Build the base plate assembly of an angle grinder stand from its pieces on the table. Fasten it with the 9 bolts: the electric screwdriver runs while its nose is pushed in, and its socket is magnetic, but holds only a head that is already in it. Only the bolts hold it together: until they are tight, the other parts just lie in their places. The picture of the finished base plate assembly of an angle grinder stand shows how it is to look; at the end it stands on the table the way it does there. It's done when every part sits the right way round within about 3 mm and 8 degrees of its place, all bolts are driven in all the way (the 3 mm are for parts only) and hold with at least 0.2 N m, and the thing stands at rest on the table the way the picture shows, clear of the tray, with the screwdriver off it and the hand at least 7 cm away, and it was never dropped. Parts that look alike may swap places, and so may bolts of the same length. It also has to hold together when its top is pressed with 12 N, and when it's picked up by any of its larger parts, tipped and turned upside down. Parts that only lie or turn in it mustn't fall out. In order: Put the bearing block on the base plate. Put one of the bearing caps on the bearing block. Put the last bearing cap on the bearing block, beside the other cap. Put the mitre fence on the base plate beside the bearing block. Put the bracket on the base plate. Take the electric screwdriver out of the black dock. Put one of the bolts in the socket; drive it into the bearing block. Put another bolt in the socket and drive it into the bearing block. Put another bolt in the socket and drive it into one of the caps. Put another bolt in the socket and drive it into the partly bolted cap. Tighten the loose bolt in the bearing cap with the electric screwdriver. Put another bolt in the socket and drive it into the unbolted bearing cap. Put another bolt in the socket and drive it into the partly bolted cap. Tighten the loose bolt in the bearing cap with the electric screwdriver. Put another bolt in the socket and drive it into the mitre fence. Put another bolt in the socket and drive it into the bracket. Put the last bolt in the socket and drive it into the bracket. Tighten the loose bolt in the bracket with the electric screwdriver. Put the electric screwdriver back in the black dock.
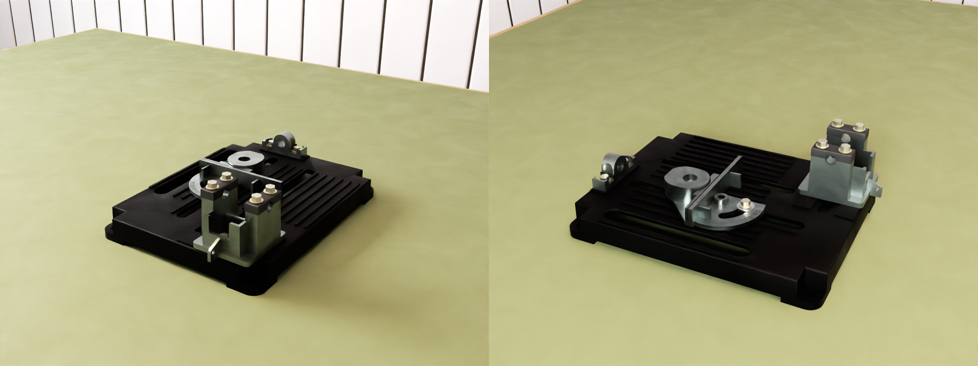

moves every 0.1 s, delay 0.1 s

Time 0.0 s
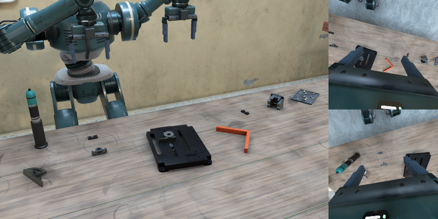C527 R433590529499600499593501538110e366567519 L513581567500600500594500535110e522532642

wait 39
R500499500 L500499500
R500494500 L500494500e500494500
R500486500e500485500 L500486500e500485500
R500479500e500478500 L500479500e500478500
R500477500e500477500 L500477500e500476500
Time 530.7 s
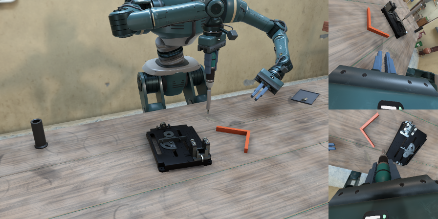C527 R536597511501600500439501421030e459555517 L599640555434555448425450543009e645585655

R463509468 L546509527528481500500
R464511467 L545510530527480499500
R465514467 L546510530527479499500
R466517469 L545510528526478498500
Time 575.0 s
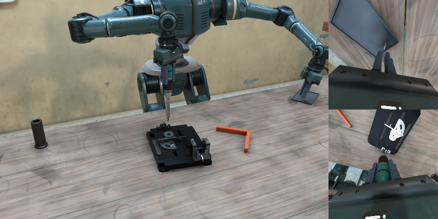C527 R503608520501600500439501421030e428561528 L664655593480598502493500400009e648575655

R500504501 L505506499500494500500
R500505501 L505508499500493500500
R500506500 L504510500500495500500
R500506500 L502510500500497500500
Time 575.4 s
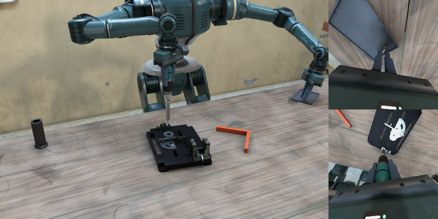C527 R503611520501600500439501421030e428562528 L666658592480598500502500400009e648577654

R500506500 L501508500
R500505500 L500506500
R500504500
R500503500
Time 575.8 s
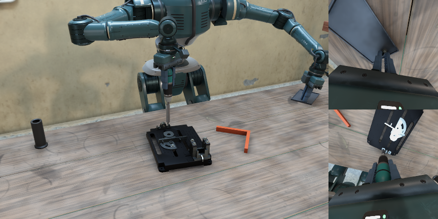C527 R503613520501600500439501421030e428563528 L666661592480598499504500400009e648578654

hold
L500502501500500500491
hold
L500502502
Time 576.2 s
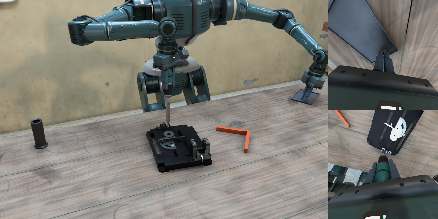C527 R503613520501600500439501421030e428563528 L666661592480598499504500400004e648578654

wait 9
R499501500
R500500500
hold
R501501500
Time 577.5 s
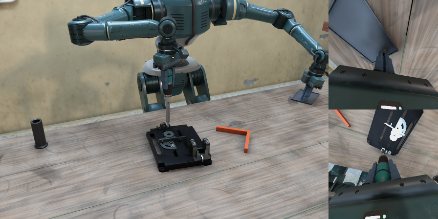C527 R503613520501600500439501421030e428563528 L666661592480598499504500400004e648578654

R501501501
hold
R500501502
R499501502
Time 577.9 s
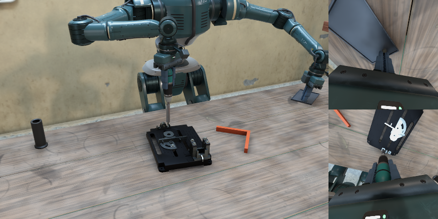C527 R503613520501600500439500421030e428563528 L666661592480598499504500400004e648578654

R498501501
R498501500
R499501499
R501500497
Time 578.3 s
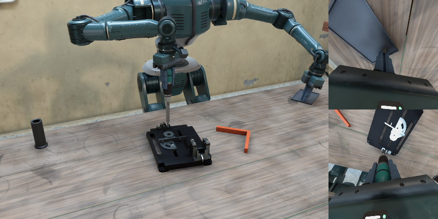C527 R502613520501600500439501421030e427563528 L666661592480598499504500400004e648578654

R502499498
R502499499
hold
R501500501
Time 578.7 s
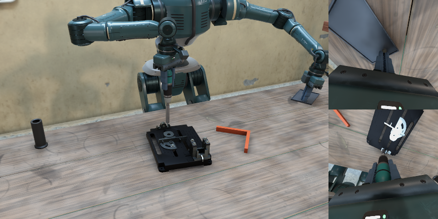C527 R503613520501600500439501421030e428563528 L666661592480598499504500400004e648578654

R500501502
hold
R500500500
hold
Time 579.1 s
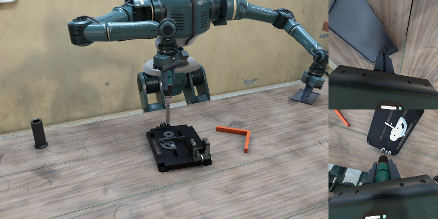C527 R503614520501600500439501421030e428564528 L666661592480598499504500400004e648578654

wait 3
R500500500
R500502500
R500504500
R501504501
R501502500
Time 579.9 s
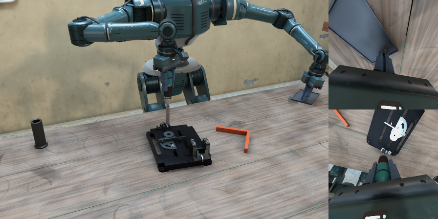C527 R503615520501600500439501421030e428564528 L666661592480598499504500400004e648578654

R501501500
R501500499
R501500500
hold
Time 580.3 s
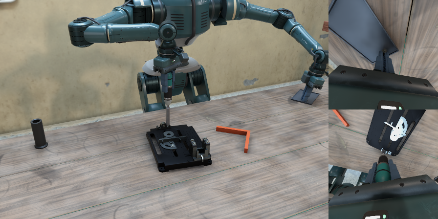C527 R503616520501600500439501421030e428565528 L666661592480598499504500400004e648578654

R502499501
R501499501
R500500501
R499500501
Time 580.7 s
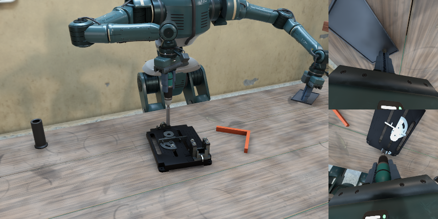C527 R503616520500600500439500421030e428565528 L666661592480598499504500400004e648578654

R499500500
R499500499
hold
R500500499
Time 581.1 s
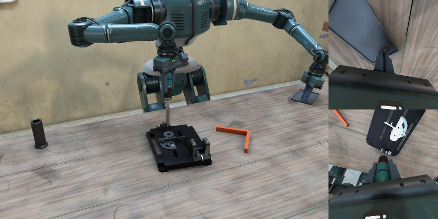C527 R503616520501600500439501421030e427565528 L666661592480598499504500400004e648578654

R501500499
R502500499
R503500501
R502501502
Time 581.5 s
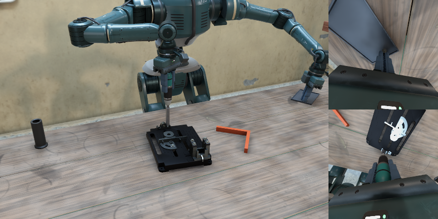C527 R503616520501600501439501421030e428565528 L666661592480598499504500400004e648578654

R501501502
R500501502
R499501500
hold
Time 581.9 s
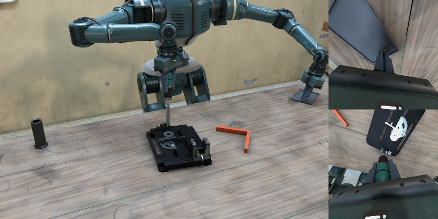C527 R503616520500600499439500421030e428565528 L666661592480598499504500400004e648578654

R500502499
R500504500
R501505500
R501505500
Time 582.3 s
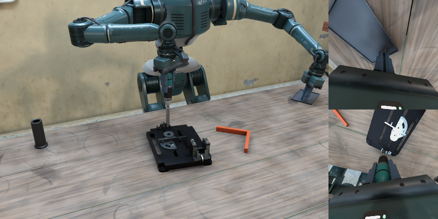C527 R503616520501600500439500421030e428565528 L666661592480598499504500400004e648578654

hold
R500504500
hold
R500504500
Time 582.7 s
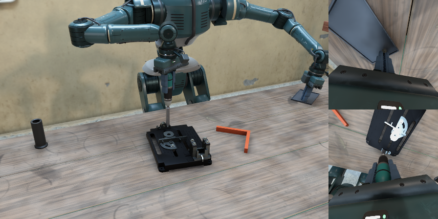C527 R503617520500600500439500421030e428565528 L666661592480598499504500400004e648578654

hold
hold
hold
R500504500
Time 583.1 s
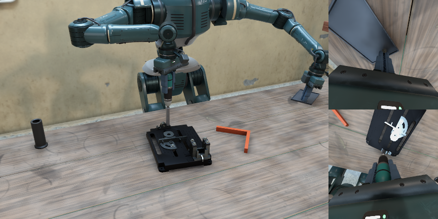C527 R503617520501600500439500421030e428565528 L666661592480598499504500400004e648578654

hold
hold
R500504500
hold
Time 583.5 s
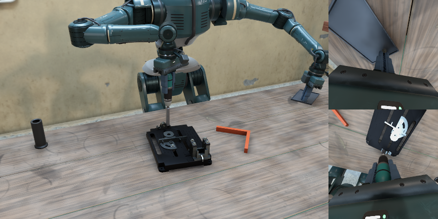C527 R503617520501600500439500421030e428565528 L666661592480598499504500400004e648578654

hold
hold
hold
hold
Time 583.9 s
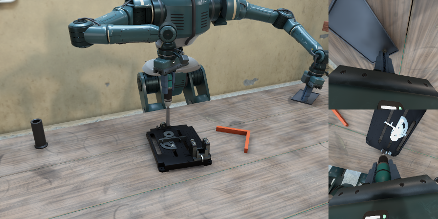C527 R503618520501600500439500421030e428565528 L666661592480598499504500400004e648578654

hold
hold
hold
hold
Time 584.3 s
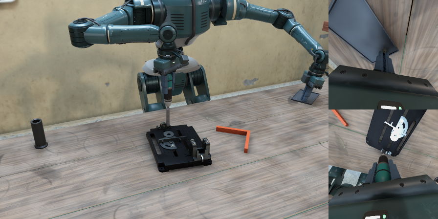C527 R503618520501600500439500421030e428565528 L666661592480598499504500400004e648578654

L500499500
L500496501
L501493502
L501492504
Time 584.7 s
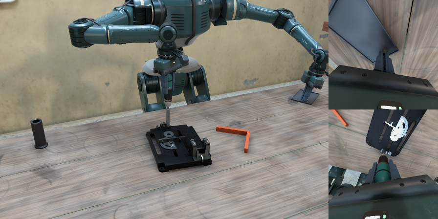C527 R503618520500600500439500421030e428565528 L667660593480598499504500400004e648577655

L501498505
L502505504
L502508502
L501506500
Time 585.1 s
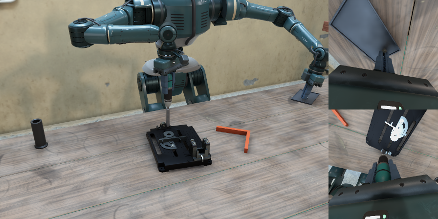C527 R503618520501600500439500421030e428565528 L667660594480598499504500400004e648576655

R500503500 L500503500
L499501500500500500514
L500501500500500500506
L500501500
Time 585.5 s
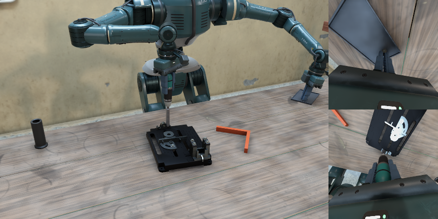C527 R503618520501600500439500421030e428565528 L667661594480598499504500400008e648577655

hold
L500500500500500499500
L501501500501500495500
L501502500501500489500
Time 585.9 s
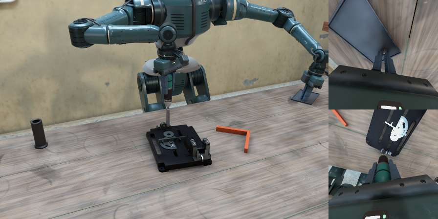C527 R503618520501600500439500421030e428565528 L667661594481598499504500400009e648576655

L501503500501500486500
L501503500501500486500
hold
L501502500500500497500
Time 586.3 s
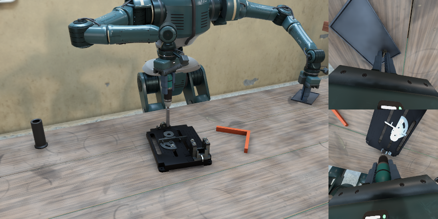C527 R503618520501600500439500421030e428565528 L667661594498600501504501400009e648574657

hold
L501502500500500500491
hold
hold
hold
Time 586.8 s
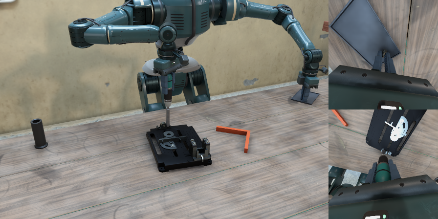C527 R503618520501600500439500421030e428565528 L668661594501600500504500400009e648573657

hold
hold
hold
hold
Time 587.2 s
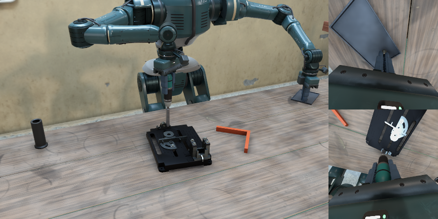C527 R503618520501600500439500421030e428565528 L668661594501600500504500400004e648573657

hold
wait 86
L499501499
R500500500 L499498499
R500497500 L496493497500501501500
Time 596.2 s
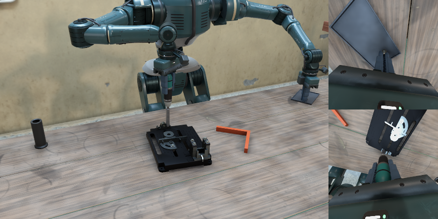C527 R503618520501600500439500421030e428565528 L668661594501600501504501400004e648573657

R500493500 L490486493499503502500
R503487500 L482481489497508503500
R510480502e509489494 L474481486494515506500
R520478504 L469484483490522508500
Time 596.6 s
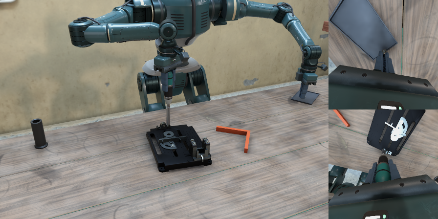C527 R505613520501600500439501421030e429563527 L661654590496600497492496400004e648570658

R531478508 L466487481487527510500
R540479511 L465489480486529510500
R545480511 L463491478484529509500
R546482512 L461492477483529508500
